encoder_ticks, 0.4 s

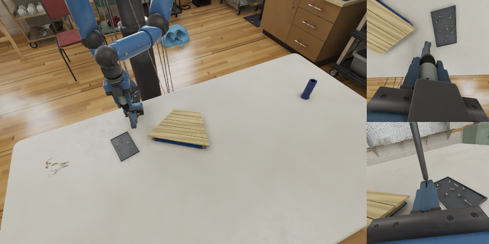R joints -38 -11 51 -117 -63 -35, 410 -185 74, 96 -26 -9, -26 -97 0, 2. L joints -50 29 73 0 -102 37, 420 -187 234, -1 0 -100, -22 -98 0, 33. Torso joints 821. Base. Camera 1102 -160 832, -61 20 -76, 38 92 -6
1619,1928,2623,719,1334,1646,2,1481,2382,2875,2048,885,2472,33,821,0,0,2048

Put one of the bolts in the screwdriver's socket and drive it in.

1617,1928,2624,717,1329,1647,0,1481,2379,2869,2049,894,2472,0,821,0,0,2048
